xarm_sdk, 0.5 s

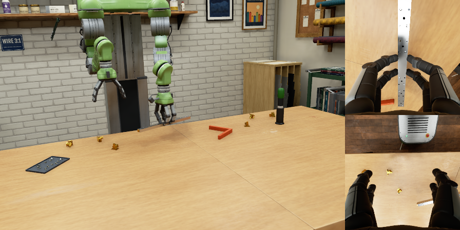R 341 -186 967, 0 0 -100, 0 100 0, 126, tips 18 -74 147, 18 74 147, -18 74 147, -18 -74 147. L 529 43 850, -1 0 -100, -95 -32 1, 15, tips 18 15 145, 18 -16 145, -18 -16 145, -18 15 145. Base. Camera 1856 -416 1242, -91 34 -25, 36 93 -5
right.set_servo_cartesian([341.2, -186.0, 966.8, 179.8, 0.0, 179.9])
right.set_gripper_position(850)
right.move_thumb(18.4, -73.8, 146.7)
right.move_index(18.4, 73.6, 146.7)
right.move_middle(-18.4, 73.6, 146.7)
right.move_ring(-18.4, -73.6, 146.7)
left.set_servo_cartesian([528.8, 43.0, 850.0, 179.6, 0.1, -71.4])
left.set_gripper_position(99)
left.move_thumb(18.4, 15.0, 145.1)
left.move_index(18.4, -15.7, 144.8)
left.move_middle(-18.4, -15.8, 145.1)
left.move_ring(-18.4, 14.6, 145.3)
base.move(0.0, 0.0, 0.0)

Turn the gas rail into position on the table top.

right.set_servo_cartesian([341.1, -186.0, 966.9, 179.9, 0.1, 179.9])
left.set_servo_cartesian([528.8, 43.0, 850.6, 179.6, 0.0, -71.4])
left.set_gripper_position(0)
left.move_thumb(18.4, 6.9, 142.0)
left.move_index(18.4, -1.1, 138.9)
left.move_middle(-18.4, 0.1, 138.2)
left.move_ring(-18.4, -2.0, 138.3)
